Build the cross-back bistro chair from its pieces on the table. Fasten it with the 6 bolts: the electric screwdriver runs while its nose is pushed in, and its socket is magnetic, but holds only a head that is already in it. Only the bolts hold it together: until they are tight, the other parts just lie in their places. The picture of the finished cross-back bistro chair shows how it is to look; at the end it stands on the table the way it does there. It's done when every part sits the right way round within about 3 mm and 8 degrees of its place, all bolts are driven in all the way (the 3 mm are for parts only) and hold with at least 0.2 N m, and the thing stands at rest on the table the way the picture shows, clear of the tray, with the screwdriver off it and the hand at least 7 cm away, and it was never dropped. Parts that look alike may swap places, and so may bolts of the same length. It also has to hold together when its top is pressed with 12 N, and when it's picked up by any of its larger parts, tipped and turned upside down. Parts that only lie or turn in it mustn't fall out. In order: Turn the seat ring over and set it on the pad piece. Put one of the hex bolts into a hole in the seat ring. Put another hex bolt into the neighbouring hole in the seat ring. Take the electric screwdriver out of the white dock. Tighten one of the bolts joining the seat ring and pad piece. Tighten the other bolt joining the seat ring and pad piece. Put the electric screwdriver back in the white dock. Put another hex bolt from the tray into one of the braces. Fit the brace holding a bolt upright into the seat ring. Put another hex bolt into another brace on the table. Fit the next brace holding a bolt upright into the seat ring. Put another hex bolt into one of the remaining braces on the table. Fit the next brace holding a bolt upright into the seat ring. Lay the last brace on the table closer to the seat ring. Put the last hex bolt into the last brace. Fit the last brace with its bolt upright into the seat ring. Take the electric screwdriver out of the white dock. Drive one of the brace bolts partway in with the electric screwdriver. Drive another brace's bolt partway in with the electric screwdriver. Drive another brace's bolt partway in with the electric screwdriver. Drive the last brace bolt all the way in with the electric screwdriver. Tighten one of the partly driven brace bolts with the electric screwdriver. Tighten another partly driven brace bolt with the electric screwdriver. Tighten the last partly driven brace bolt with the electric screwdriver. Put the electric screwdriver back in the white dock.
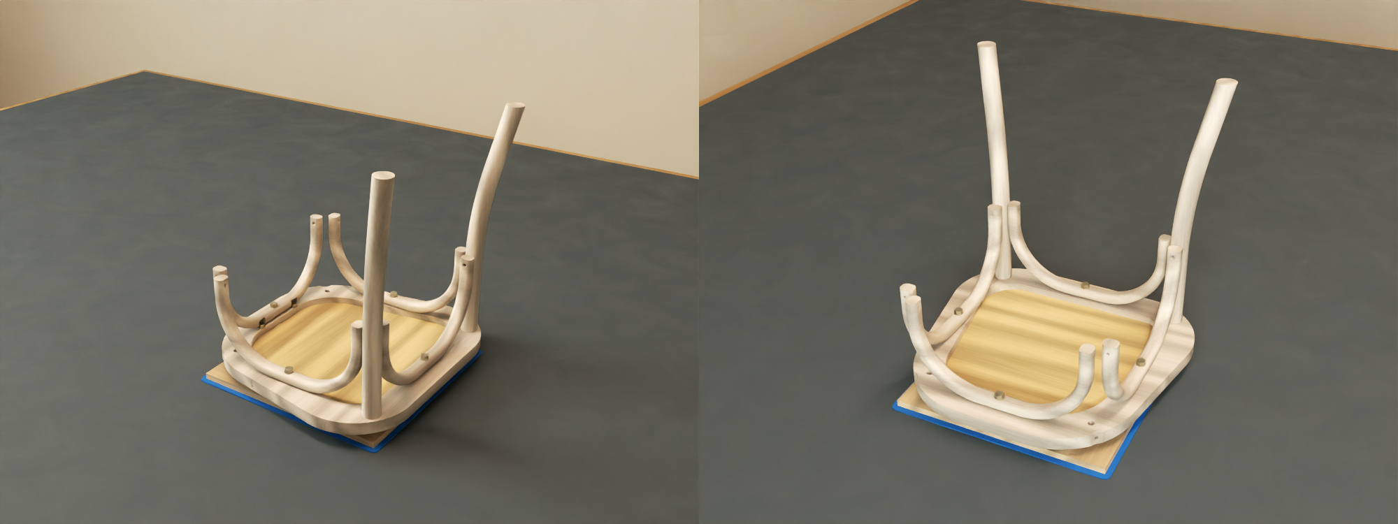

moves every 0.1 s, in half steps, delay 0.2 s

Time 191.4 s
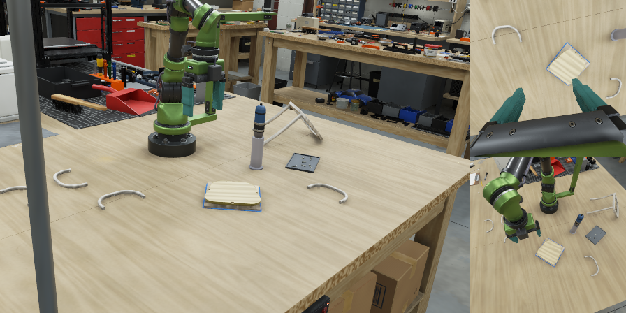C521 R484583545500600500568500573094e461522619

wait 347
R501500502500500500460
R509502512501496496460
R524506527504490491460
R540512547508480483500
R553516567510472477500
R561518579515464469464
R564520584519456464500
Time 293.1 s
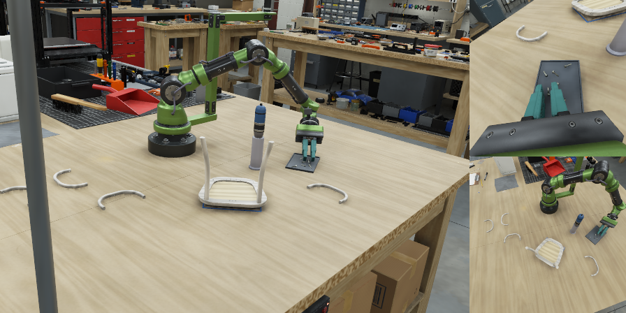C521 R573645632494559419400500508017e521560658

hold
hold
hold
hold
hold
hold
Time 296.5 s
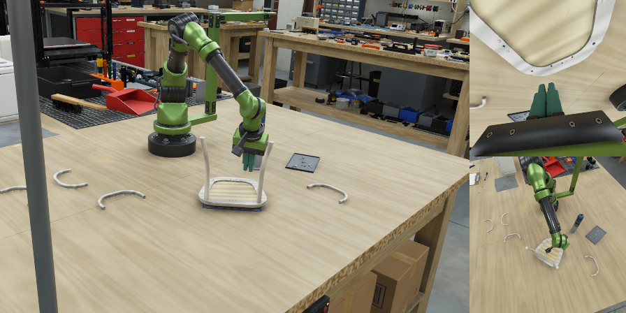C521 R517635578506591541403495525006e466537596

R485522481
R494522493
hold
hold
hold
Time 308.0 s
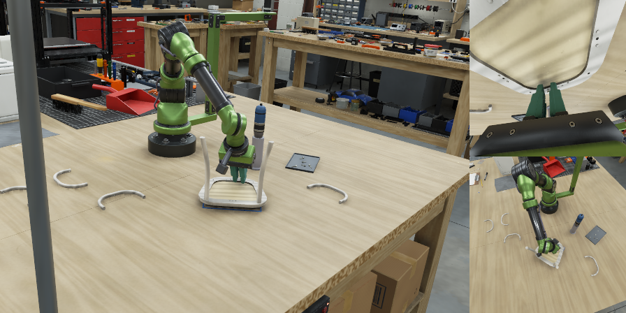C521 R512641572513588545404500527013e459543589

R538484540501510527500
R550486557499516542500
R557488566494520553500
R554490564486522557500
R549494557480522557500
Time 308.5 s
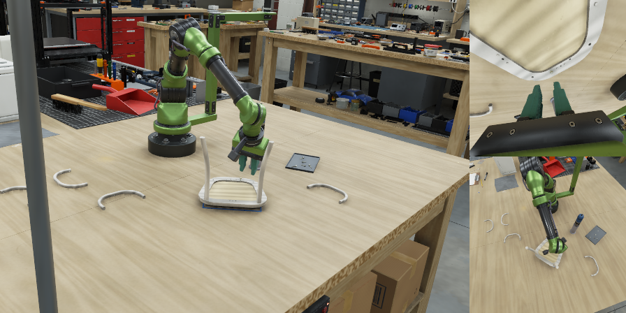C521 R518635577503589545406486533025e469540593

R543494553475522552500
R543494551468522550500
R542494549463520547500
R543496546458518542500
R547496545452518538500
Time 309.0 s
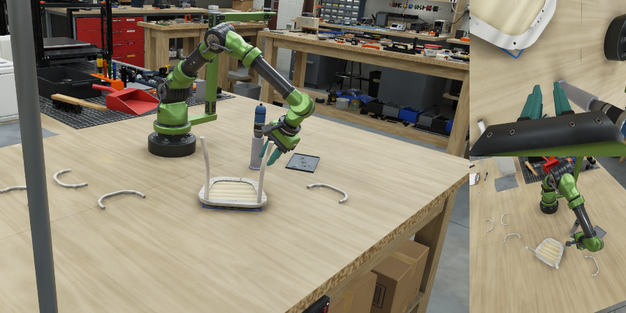C521 R533633595461587531437450559025e494544605

R552494546447516533500
R554496548443514528500
R557500549444512523500
R558504553448510516500
R553512550455506510500
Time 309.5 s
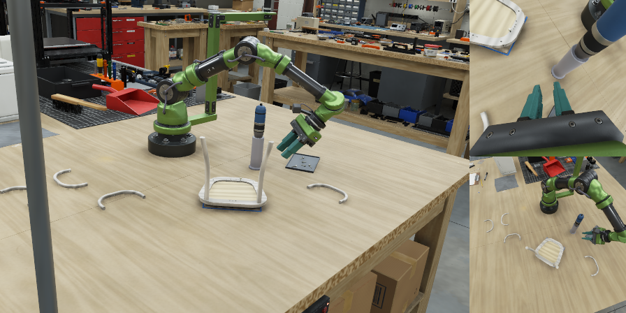C521 R547631608435576501464469588025e515555623

R536524536468502504500
R520534521482502503500
R506534509
R501530502
R500516500
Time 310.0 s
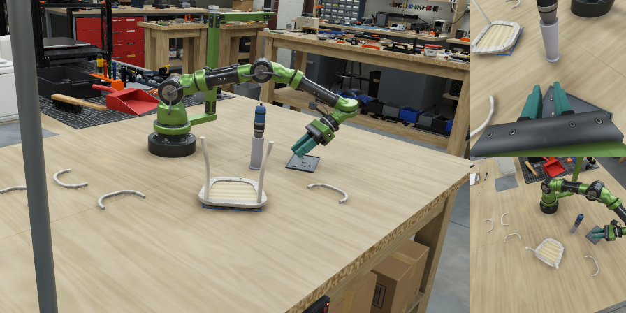C521 R558636619428566479471499596025e527573639

hold
R500500500
hold
hold
hold
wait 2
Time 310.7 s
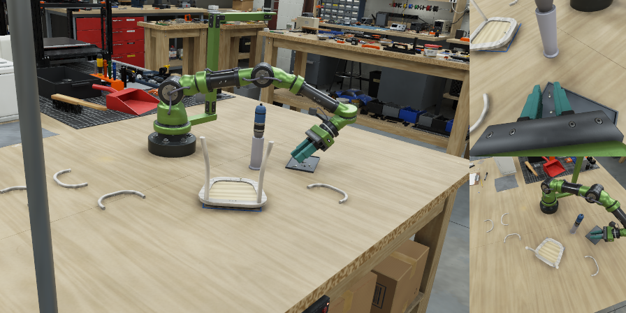C521 R558640619428566479471499596025e527575639

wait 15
R500504500498500501486
R498512501498502501500
R496518501500504500500
R498522499
R499520498
R500512500
R500506500
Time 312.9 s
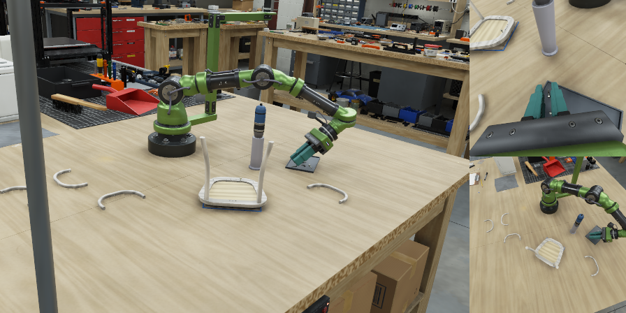C521 R558643619427566480473500596011e528577638

hold
hold
R500500500500500500489
hold
hold
hold
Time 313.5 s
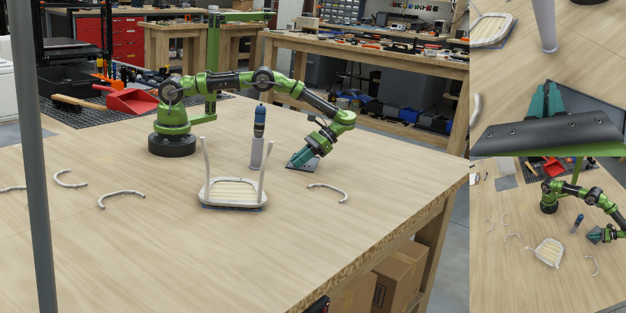C521 R558645619427566480473500596011e528578638

hold
hold
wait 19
R500492500
R499476498502500499500
R492470492510498499500
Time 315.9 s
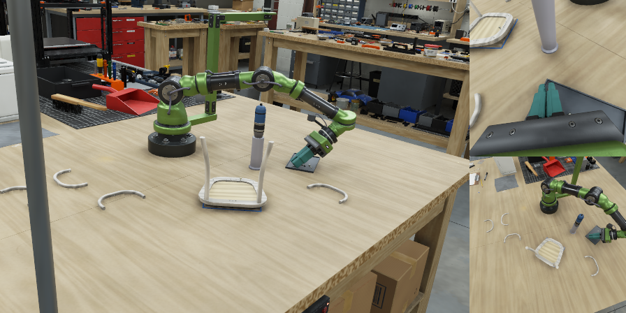C521 R558645619427566480473500596006e528578638

R477474483525496500500
R465482478541492497500
R460488474552490494500
R460492474558488491500e457450425
R462494475558486484500
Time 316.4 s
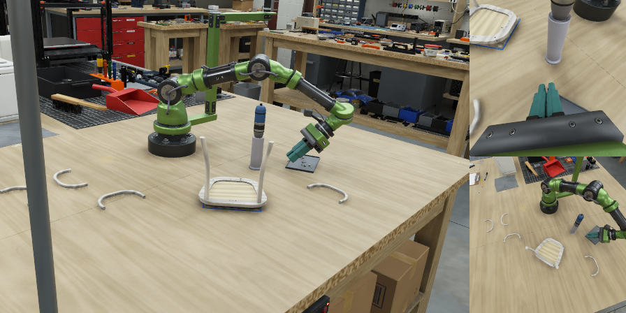C521 R553639615429569489470483594006e524568632

R467494476556484479500
R469494477555482475500
R469494477552480471500
R469494477549480466500
R469496475544480461500
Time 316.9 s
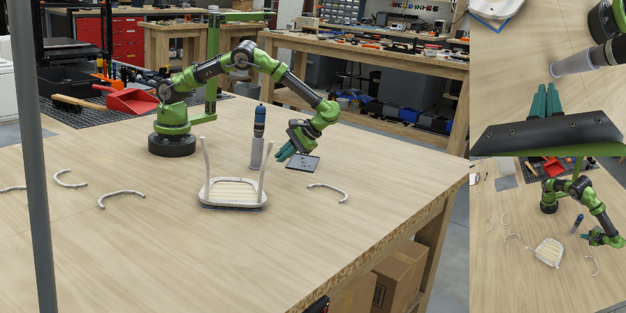C521 R542637608442578523448443563006e511556613

R470496475541480458500
R472498474536478455500
R474500472530478450500
R473500468525476448500
R470496465521476447500
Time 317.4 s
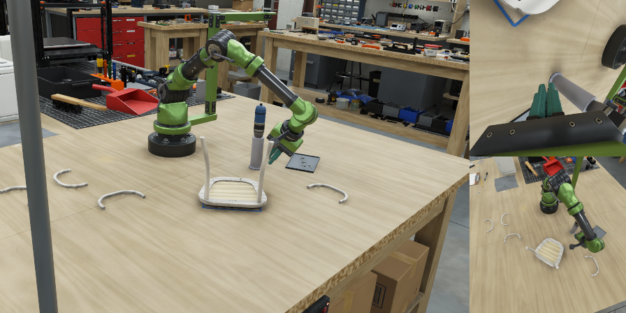C521 R535636602464583543420449531006e493548599

R462494460515476448500
R452494453509478450500
R440492446507484463500
R427490437504494482500
R425494435
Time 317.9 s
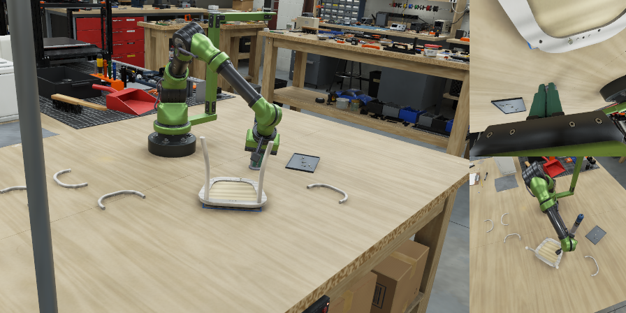C521 R523635590498584554400495503006e470544590

R428500439
R437508449
R447514458
R466520474
R485526490
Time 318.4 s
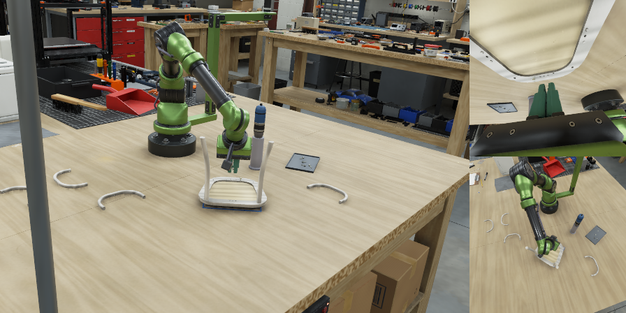C521 R504635574501584555400500502006e457544588

R497522497
R500512500498498501500
hold
hold
hold
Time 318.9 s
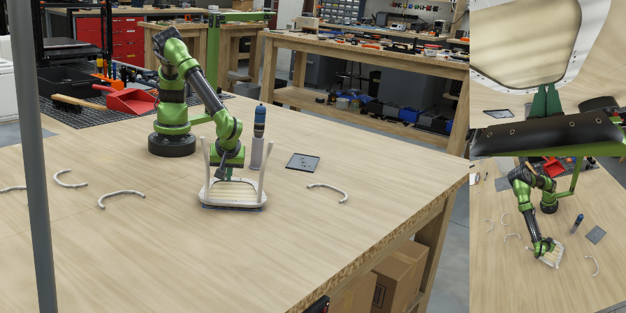C521 R501640572500584554400499501006e456547585

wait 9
R502500499499500498500
R504502499498500499500
R504504499
R502504499
R499504498
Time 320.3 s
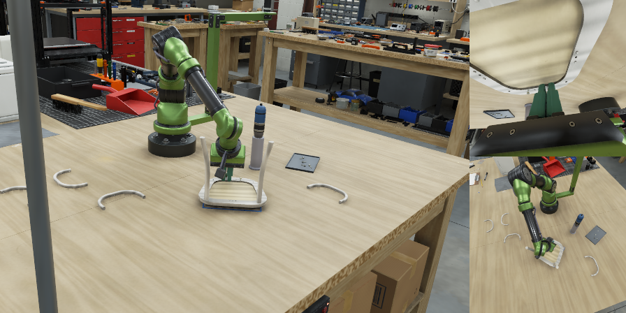C521 R502640572500585553400500501006e456547585

R499506498
R502506499
R502504499
hold
hold
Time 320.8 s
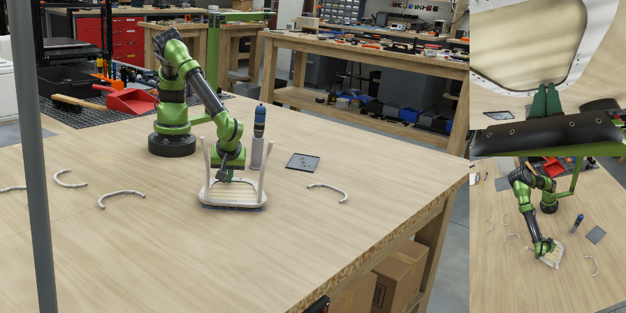C521 R502641572500584554400500501006e456547585

hold
hold
hold
hold
hold
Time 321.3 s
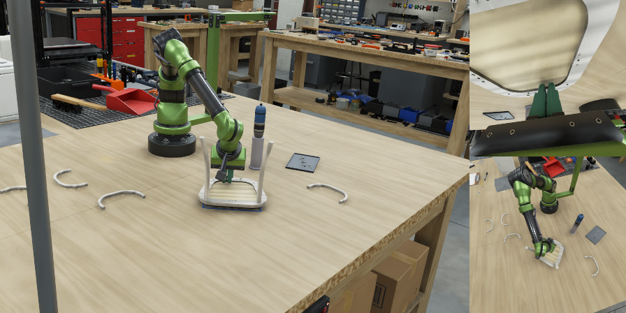C521 R502641572500585553400500501006e456548585

hold
hold
R498500499
R498498499
R498498499
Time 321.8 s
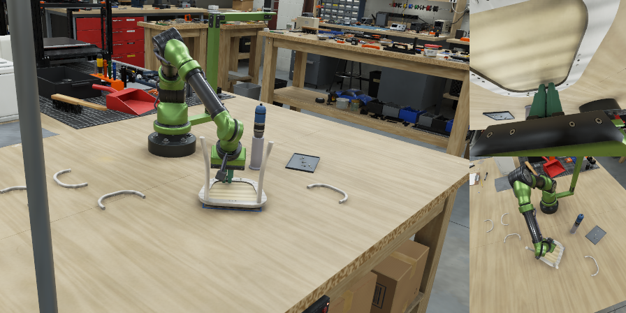C521 R502641572500585553400500501006e456548585

R497500497
R499500498
R500500500
R501500502
hold
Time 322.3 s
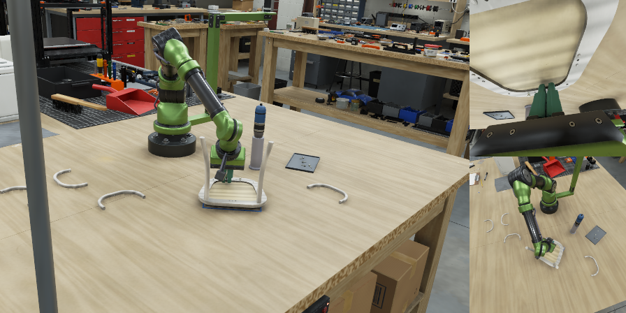C521 R502641572501584554400500501006e456547585

R498500501
R496498499
R498500499
hold
R499504498
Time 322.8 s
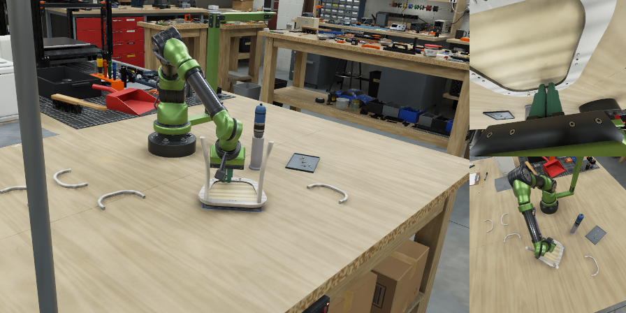C521 R502641572501585553400500501006e456547585

R499506498
R499506498
hold
hold
hold
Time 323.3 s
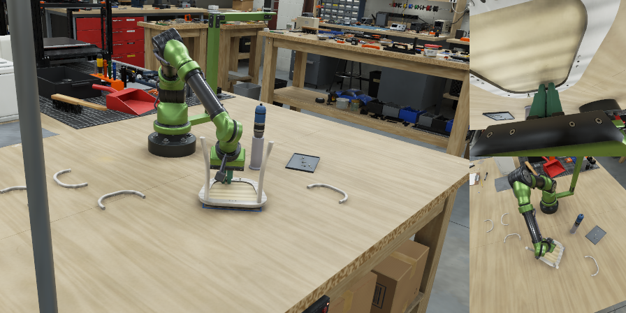C521 R502642572501584554400500501006e456548584

hold
hold
hold
hold
R499500498500500500515
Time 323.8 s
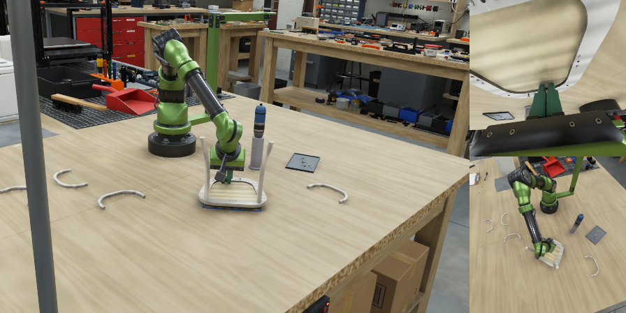C521 R502642572501584554400500501006e456548584

R499500498500500500505
hold
hold
hold
hold
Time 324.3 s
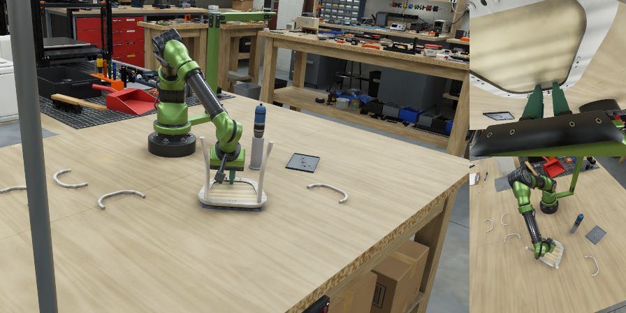C521 R502642571501584554400500501021e456548584

hold
hold
hold
hold
hold
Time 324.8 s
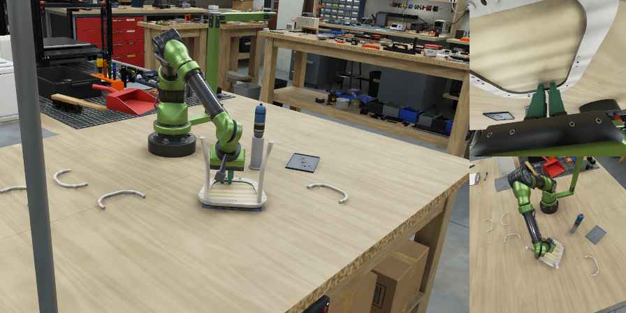C521 R502642571500584554400500501011e456548584

hold
hold
hold
hold
hold
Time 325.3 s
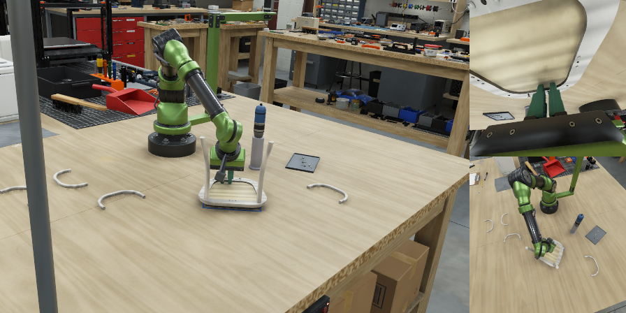C521 R502642571501584554400500501011e456548584

hold
hold
hold
hold
hold
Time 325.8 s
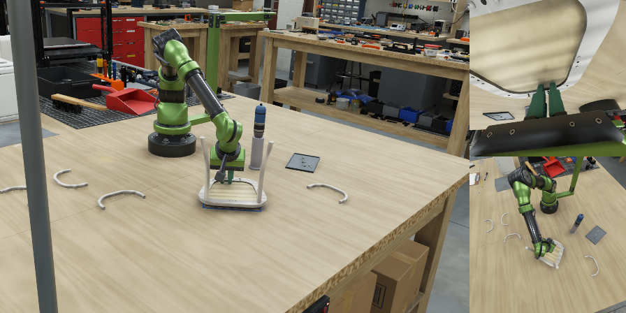C521 R502642571501584554400500501011e456548584

hold
hold
hold
hold
hold
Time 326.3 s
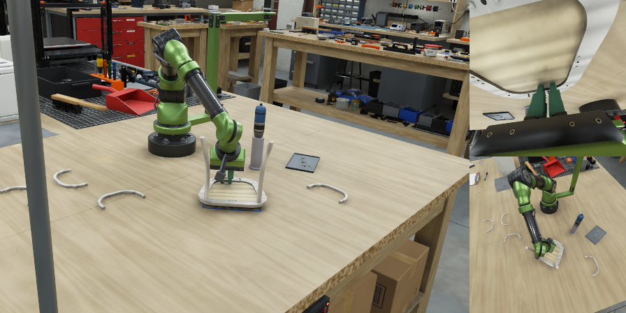C521 R502642571501584554400500501011e456548584

hold
hold
hold
hold
hold
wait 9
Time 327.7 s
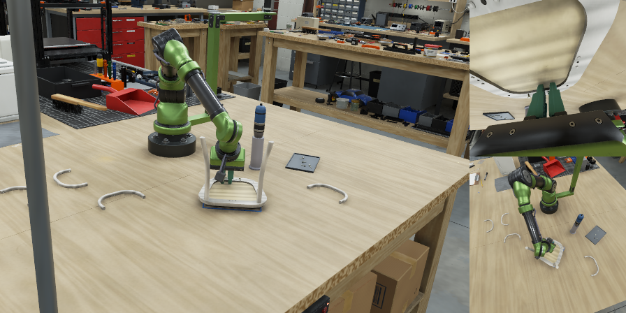C521 R502642571501584554400500501011e456548584

hold
hold
hold
hold
hold
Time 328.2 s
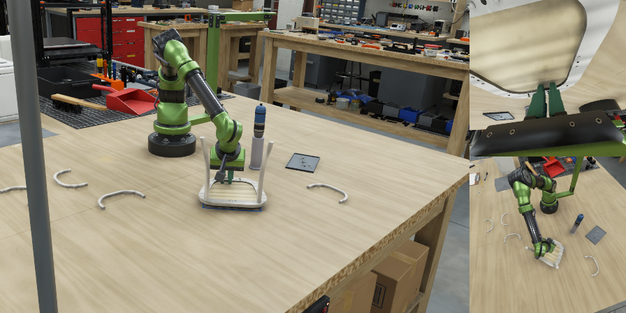C521 R502642571501584554400500501011e456548584

hold
hold
hold
hold
hold
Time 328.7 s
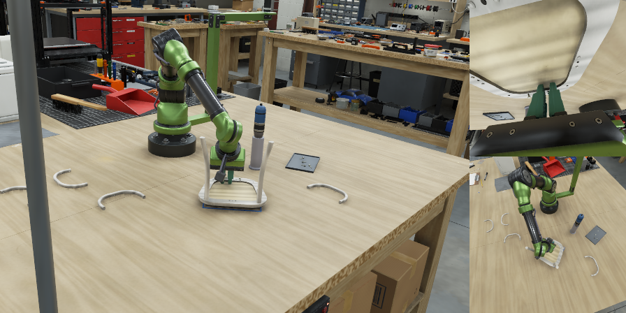C521 R502642571501584554400500501011e456548584

hold
hold
hold
hold
hold
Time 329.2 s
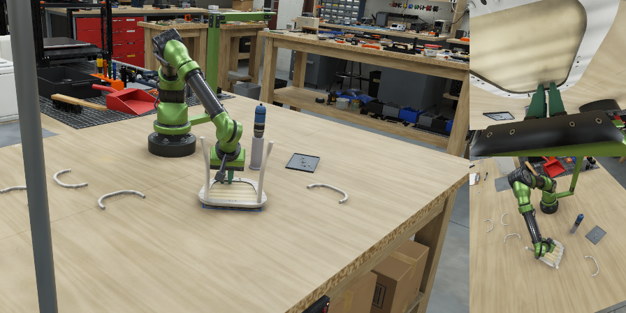C521 R502642571501584554400500501011e456548584

hold
hold
hold
hold
hold
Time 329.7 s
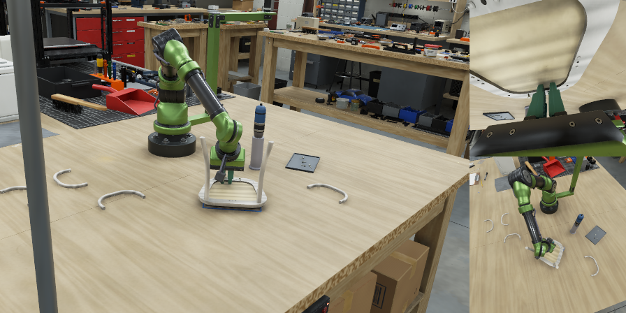C521 R502642571501584554400500501011e456548584

hold
hold
hold
hold
hold
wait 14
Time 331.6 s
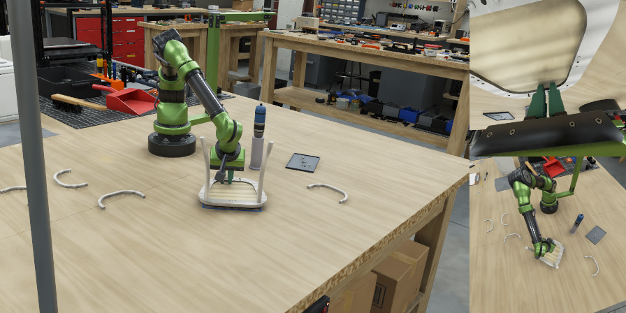C521 R502642571501584554400500501011e456548584

R502496499
R503480497499500502500
R505458497497500505540
R506434507495500514540
R509416516492502523540
R508408523485502531540
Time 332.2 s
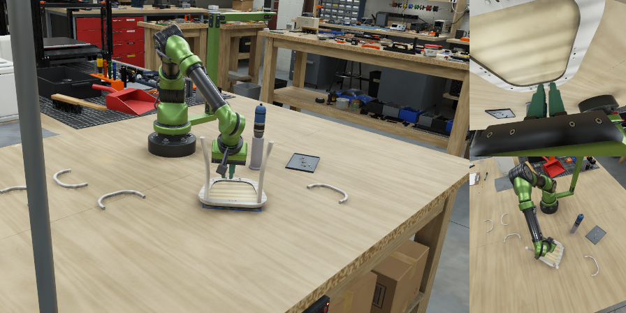C521 R502636571498585552400497501011e457546586

R507406527481502536533
R507406527475504540500
R507404525469504539500
R511402526462504537500
R515404533457504534500
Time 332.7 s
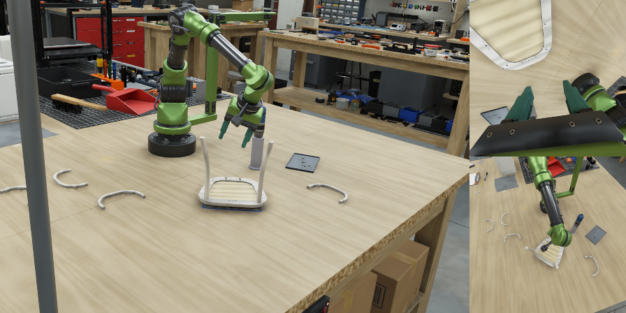C521 R505610578471589537406466508060e465532602

R525414545454504531500
R531430556450502528500
R538456566446502521500
R544478573443502513500
R545490577444500507500
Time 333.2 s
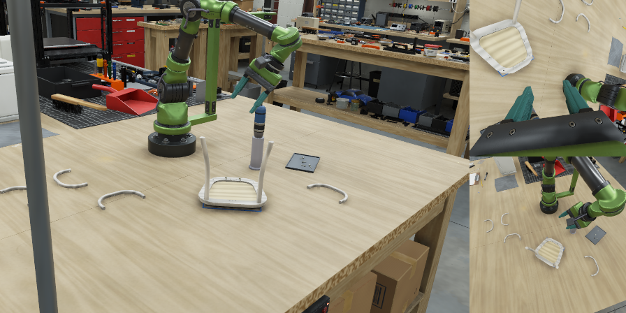C521 R511587590446584499419449531060e472524620

R546494581445498502500e530502527
R547496585445498496500
R548502587448496491500
R547510585453496488500
R546522579459496486500
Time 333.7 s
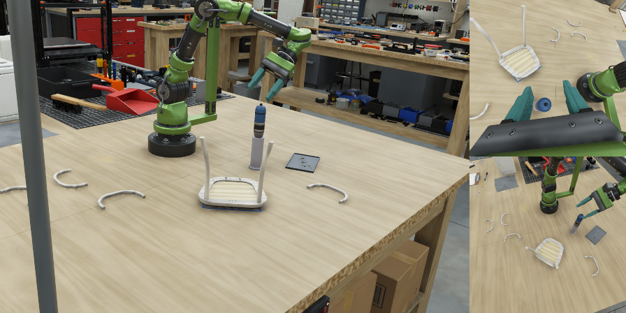C521 R524585612445571456420471553060e479523630

R541532568468496488500
R529538548477496490500
R510538516485496492500e527518493
R495536491493496496500
R489530480
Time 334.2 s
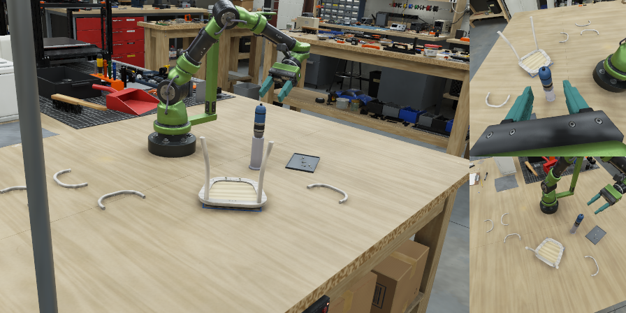C521 R534592629454558433416498555060e494529638

R489522480
hold
R497502497
hold
hold
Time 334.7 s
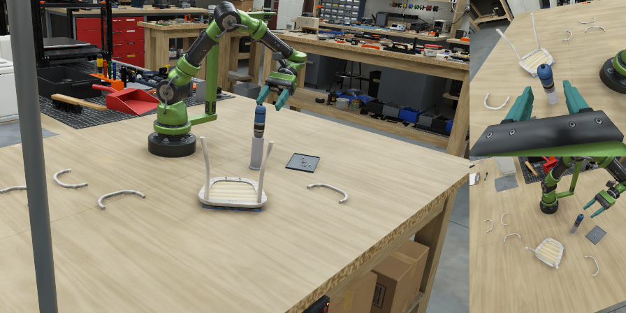C521 R532598625456557431416500554060e495531634

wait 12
R498508492
R493516481
R486522473
R483526469
R482528470
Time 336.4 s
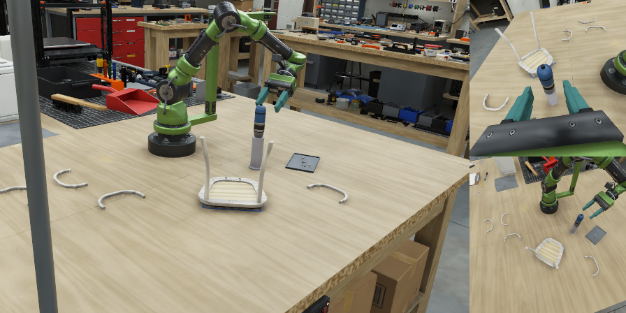C521 R531599624456557431416500554060e495531632

R482526472
R485522475
R488518478
R492514486
R496508493e503506489
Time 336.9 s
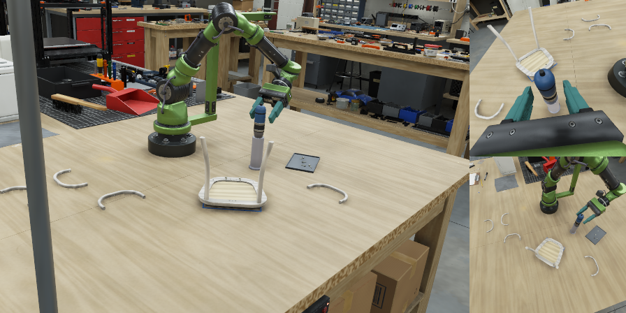C521 R526607616456557431416500554060e493531627

R499502498498500501500
hold
hold
R500500500500500500460
R500500500500500500460
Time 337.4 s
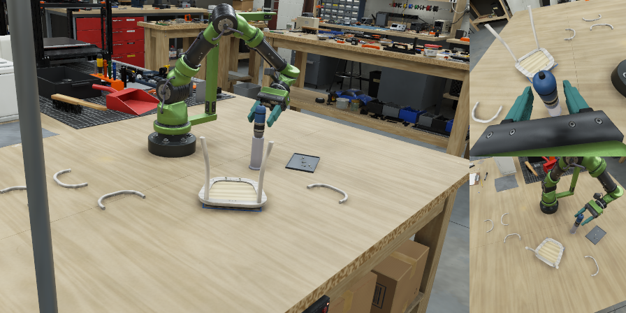C521 R525608614455556431416500554060e493532625

R500500500500500500460
hold
R500500500500500500460
R500500500499500498490
R500500500499500498490
R500500500500500500490
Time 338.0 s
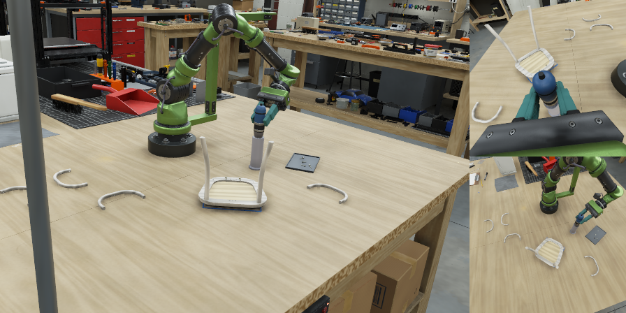C521 R525608614455556431416500554035e493532625

hold
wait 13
R500486500
R500466500
R502440499
R504422501
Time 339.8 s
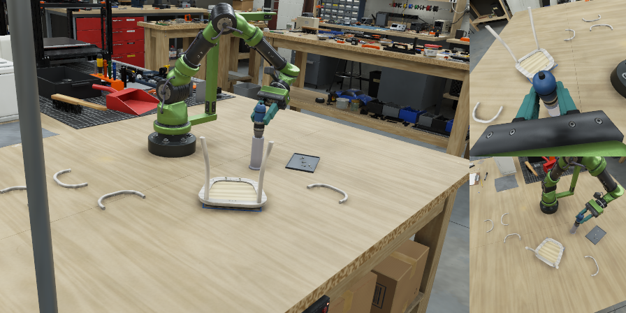C521 R525607614456557431416500554035e493531625

R505414503
R502414501
R501428496500500500500
R499446488
R492472469500500500500e477492498
